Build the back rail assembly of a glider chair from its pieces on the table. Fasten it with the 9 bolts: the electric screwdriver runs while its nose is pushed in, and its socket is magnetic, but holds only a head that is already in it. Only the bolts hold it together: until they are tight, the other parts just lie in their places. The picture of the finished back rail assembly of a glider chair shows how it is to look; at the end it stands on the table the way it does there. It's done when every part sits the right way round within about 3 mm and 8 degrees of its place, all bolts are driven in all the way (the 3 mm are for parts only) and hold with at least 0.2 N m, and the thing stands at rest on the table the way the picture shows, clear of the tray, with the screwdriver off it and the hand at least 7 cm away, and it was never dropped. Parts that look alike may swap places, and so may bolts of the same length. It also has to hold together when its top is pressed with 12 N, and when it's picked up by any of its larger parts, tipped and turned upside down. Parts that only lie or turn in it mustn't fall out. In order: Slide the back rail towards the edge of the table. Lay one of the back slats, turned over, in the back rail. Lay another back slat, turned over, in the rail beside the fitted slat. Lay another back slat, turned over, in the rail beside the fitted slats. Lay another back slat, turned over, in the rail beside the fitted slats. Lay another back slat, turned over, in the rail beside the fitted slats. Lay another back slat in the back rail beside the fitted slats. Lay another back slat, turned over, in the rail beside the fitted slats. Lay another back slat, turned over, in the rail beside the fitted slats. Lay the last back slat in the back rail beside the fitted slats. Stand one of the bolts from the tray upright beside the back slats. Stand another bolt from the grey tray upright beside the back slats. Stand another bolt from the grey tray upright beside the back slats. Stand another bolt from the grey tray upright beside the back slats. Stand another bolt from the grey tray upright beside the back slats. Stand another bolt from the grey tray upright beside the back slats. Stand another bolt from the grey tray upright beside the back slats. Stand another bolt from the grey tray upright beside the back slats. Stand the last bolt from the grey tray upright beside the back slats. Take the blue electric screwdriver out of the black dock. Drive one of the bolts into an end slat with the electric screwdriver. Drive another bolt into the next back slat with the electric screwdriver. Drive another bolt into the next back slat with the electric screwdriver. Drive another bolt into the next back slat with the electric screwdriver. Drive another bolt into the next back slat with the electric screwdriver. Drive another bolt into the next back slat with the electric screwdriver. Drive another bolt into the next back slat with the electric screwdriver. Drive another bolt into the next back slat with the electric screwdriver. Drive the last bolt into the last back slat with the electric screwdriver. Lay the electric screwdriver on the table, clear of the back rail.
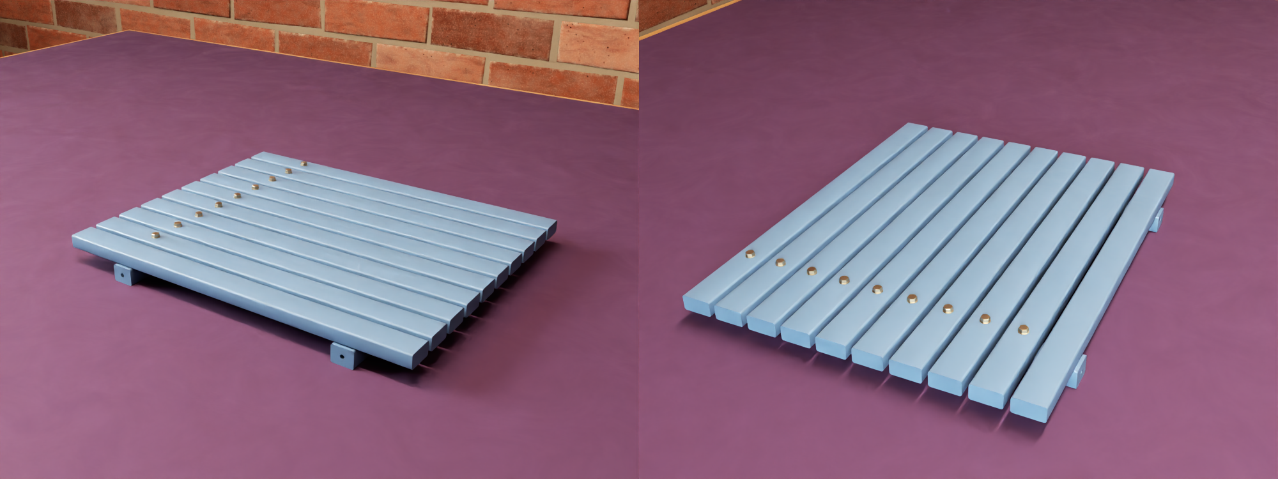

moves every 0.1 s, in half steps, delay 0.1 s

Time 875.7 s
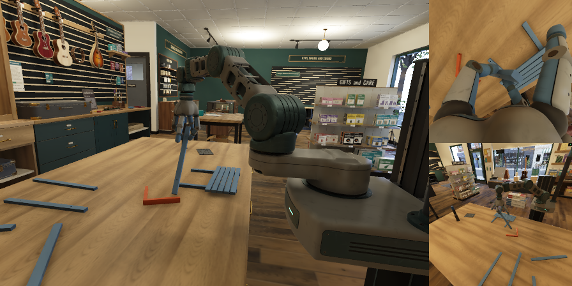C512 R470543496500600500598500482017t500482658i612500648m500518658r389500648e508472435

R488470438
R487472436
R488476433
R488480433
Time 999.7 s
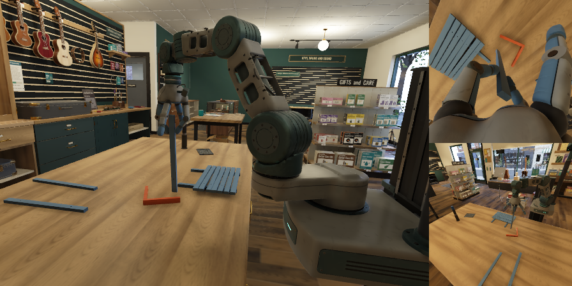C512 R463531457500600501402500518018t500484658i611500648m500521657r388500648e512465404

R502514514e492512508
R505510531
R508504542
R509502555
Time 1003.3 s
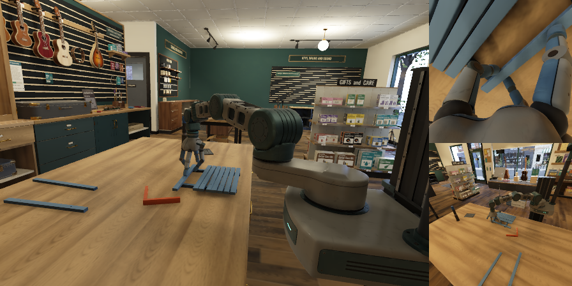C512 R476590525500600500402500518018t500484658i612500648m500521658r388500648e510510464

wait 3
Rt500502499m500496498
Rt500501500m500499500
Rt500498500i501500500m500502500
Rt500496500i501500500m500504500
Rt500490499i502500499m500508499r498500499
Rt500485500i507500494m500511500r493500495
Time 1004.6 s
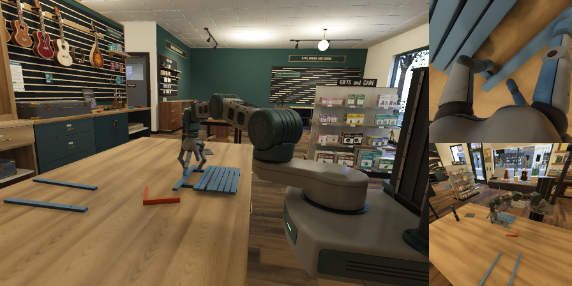C512 R476590525500600500402500518046t500467658i621500641m500532658r379500641e510510464

Rr498500498
hold
Ri501500499
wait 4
R500498500
R500494500
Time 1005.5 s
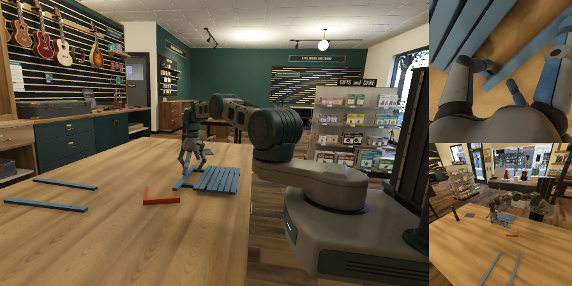C512 R476590525500600500402500519046t500467658i624500638m500532658r376500638e510510464

R500484496500502500500
R497474488500506500500e495486485
R494466472500516500500
R490464454500526500500
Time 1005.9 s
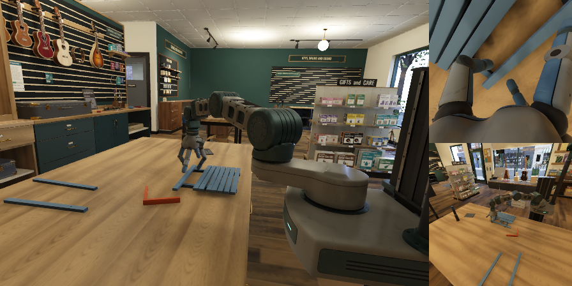C512 R475584521499600501404499527047t500467658i624500638m500532658r376500638e509506460

R488468433499538498500
R483472418499548498500
R481476408499554498500
R480478406500556500500
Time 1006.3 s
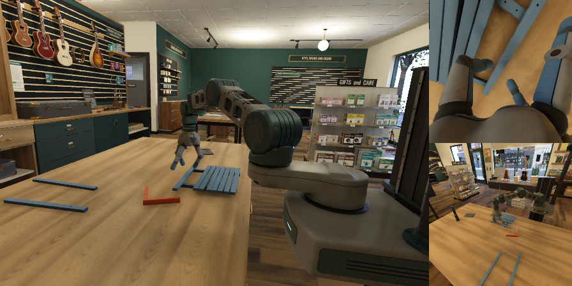C512 R472579506500600501416499555047t500467658i624500638m500532658r376500638e506495445

R484480415500552500500e492466427
R489482426497546499500
R494488446497534499500
R496492467499520498500
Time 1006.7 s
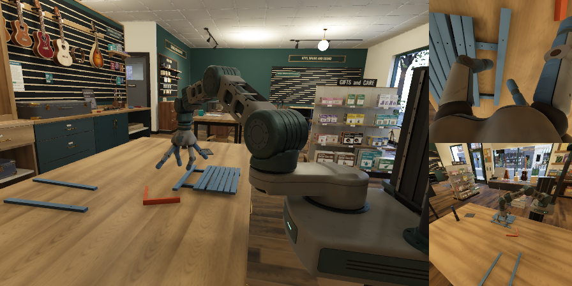C512 R469575490500600501440499580047t500467658i624500638m500532658r376500638e505488432

R497496484499510498500
hold
hold
hold
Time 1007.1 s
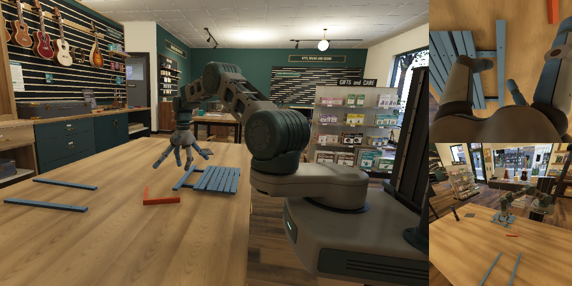C512 R469575488500600501443500582047t500467658i624500638m500532658r376500638e505487430

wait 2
Rt500499500m500501500
Rt500488504i495500505m500512504r506500505
Rt500471505i484500512m500533505r516500512
Rt500456502i475500516m500548502r525500516
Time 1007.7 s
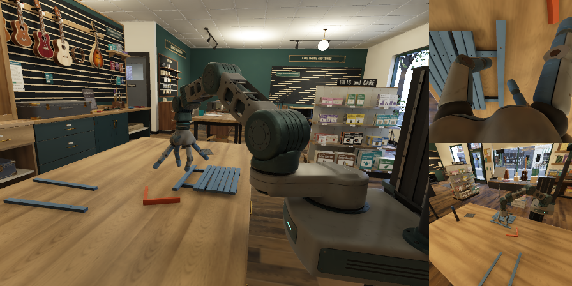C512 R469575488501600500443500582073t500453662i618500643m500545661r382500643e505487430

Rt500457497i475500514m500546497r524500514
Rt500472495m500532494
Rt500484496r508500504
hold
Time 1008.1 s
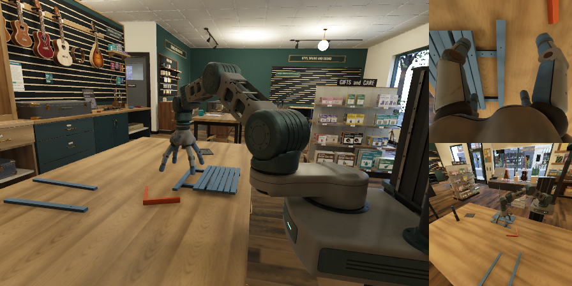C512 R469575488501600500443500582161t500408658i594500657m500591658r405500657e505487430

hold
hold
Rm500501500
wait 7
Rt500512500i487500501m500488500r512500500
R500502500
R501504502t500510500i488500500m500489500r511500500
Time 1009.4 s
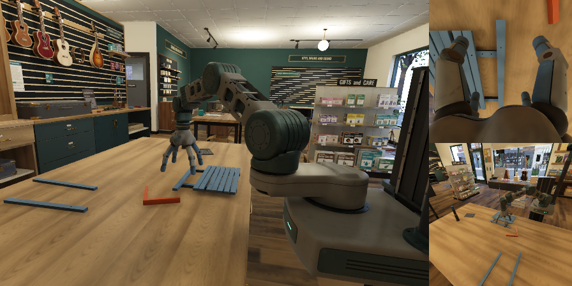C512 R469575488501600500443500582150t500416658i584500658m500585658r415500658e505488430

R500506504t500510499i490500499m500489499r510500499
R501508506t500511500i490500500m500489500r511500500
R501510506t500510500i489500500m500489500r511500500
R501512506t500511500i489500500m500488500r512500500
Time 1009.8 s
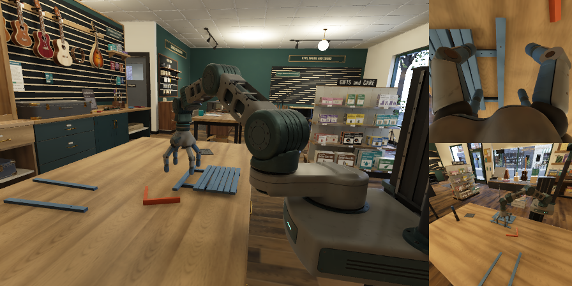C512 R469577489501600500443500582125t500429658i572500658m500572658r427500658e505489432

R501512506t500511500i489500500m500488500r511500500
R500510504t500511500i489500500m500488500r511500500
R500510504t500511500i489500500m500488500r511500500
R502510505t500512500i489500500m500488500r512500500
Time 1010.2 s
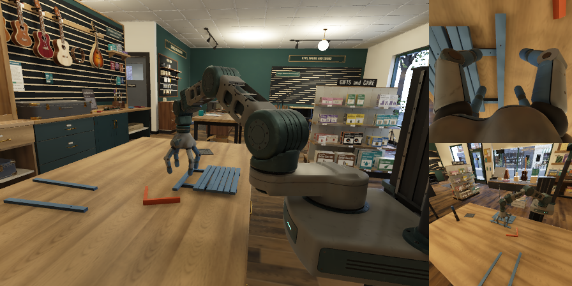C512 R469579490501600500443500582096t500443658i559500658m500558658r441500658e505490433

R502510505t500512500i488500500m500488500r512500500
R501510506t500512500i488500500m500488500r512500500
R500512504t500512500i488500500m500488500r512500500
R501512506t500506500i489500500m500494500r511500500
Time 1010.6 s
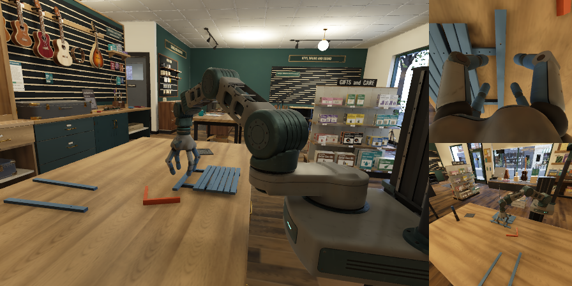C512 R469582491501600500443500582067t500458658i545500658m500544658r455500658e504491434

R501512506t500504500i494500500m500494500r506500500
R502514504t500503499i497500499m500497499r502500499
R501518502t500506498i494500498m500492498r506500498
R500520500t500501500i498500500m500498500r502500500
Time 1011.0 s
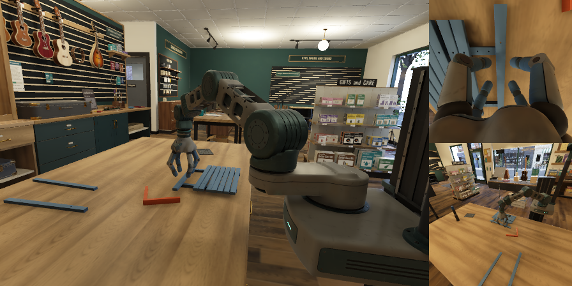C512 R469585492501600500443500582055t500464657i538500657m500537657r462500657e504493436

R500522500
R500518500m500502501
R500512500t500499500
R500506500
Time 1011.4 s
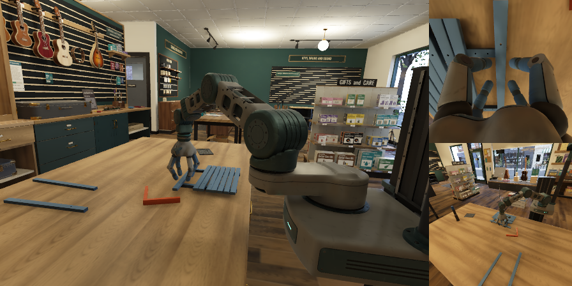C512 R469589492501600500443500582055t500463658i537500658m500537657r463500658e504495436

R500504500
hold
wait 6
Rt500505500i495500500m500495500r505500500
Ri494500500
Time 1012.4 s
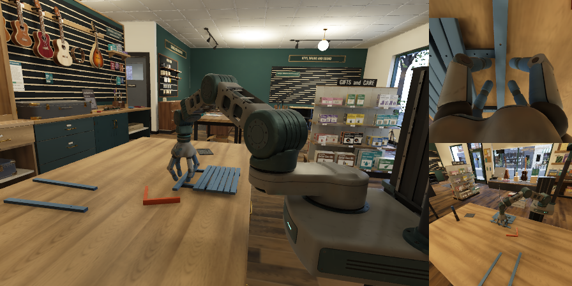C512 R469589492501600500443500582055t500463657i537500658m500537657r463500658e504495436

Rt500505500i494500500m500495500r505500500
Rt500505500i494500500m500495500r505500500
Rt500505500i494500500m500495500r505500500
Rt500505500i494500500m500495500r505500500
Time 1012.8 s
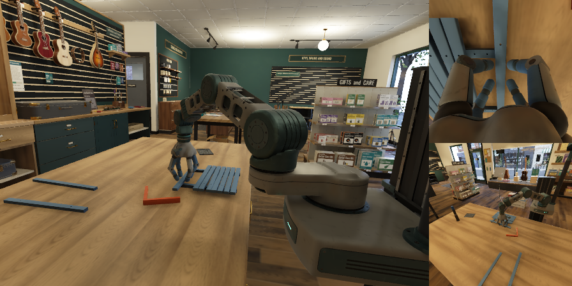C512 R469589492501600500443500582042t500470657i530500658m500531657r469500658e504495436

Rt500505500i494500500m500495500r505500500
Rt500505500i494500500m500495500r505500500
Rt500500499i499500500m500495500r505500500
Rt500503499i495500498m500496499r504500499
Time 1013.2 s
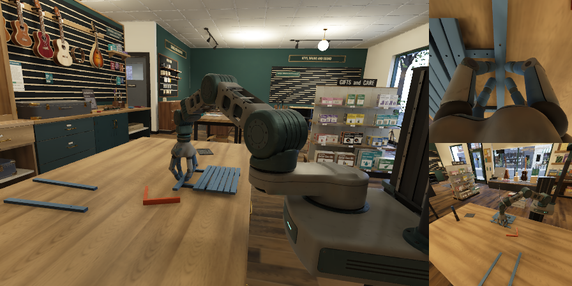C512 R469589492500600500443500582032t500474657i525500659m500525658r474500658e504495436

Rt500508497i486500494m500489495r511500495
Rt500513494i479500489m500482490r519500490
Rm500482491
Rt500507497i488500494m500490495r511500495
Rt500508497i486500494m500489495r512500494
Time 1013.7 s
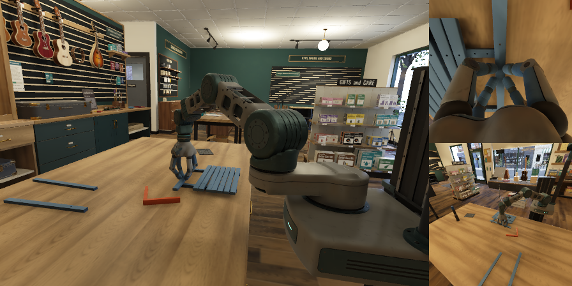C512 R469589492500600501443500582022t500479656i520500656m500520655r479500656e504495436

Rt500509497i485500493m500487494r514500494
Rt500509496i484500492m500486493r515500493
Rt500510495i483500491m500485492r516500492
Rt500511495i482500491m500484492r517500492
Rr517500491
hold
hold
Ri482500490
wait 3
R500502500
R502498499
R503492501
R501480502
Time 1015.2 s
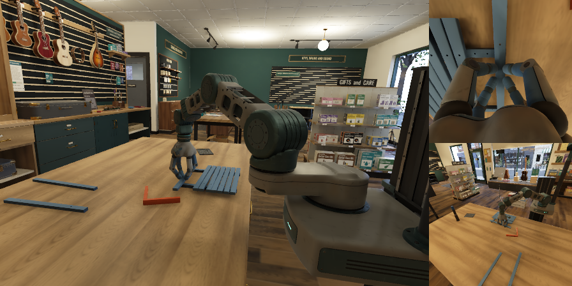C512 R469588492501600500443500582022t500479656i520500656m500520655r479500656e504494436

R502472504499500498500
R507472506499500492500
R514480507495500485500
R519490509494500481500
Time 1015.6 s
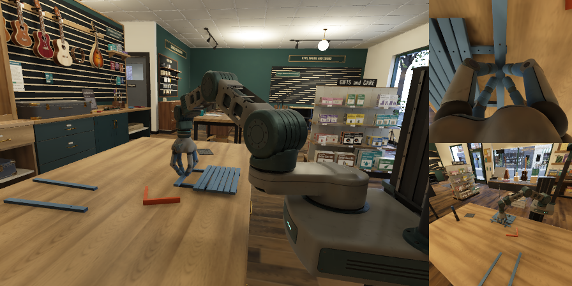C512 R471583493504600499443503582022t500479656i520500656m500520655r479500656e503493437

R520498511496500480500
R514502507497500484500
R509504500497502488500
R504502500
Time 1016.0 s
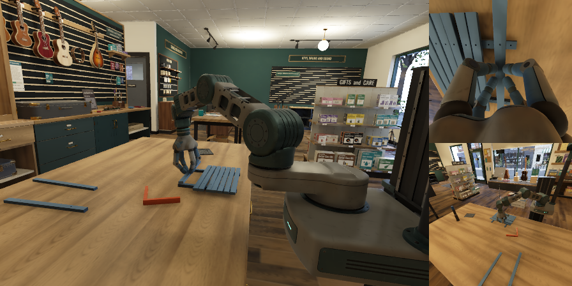C512 R475583495517599496444513582022t500479656i520500656m500520655r479500656e499496441

hold
hold
hold
hold
R500500500
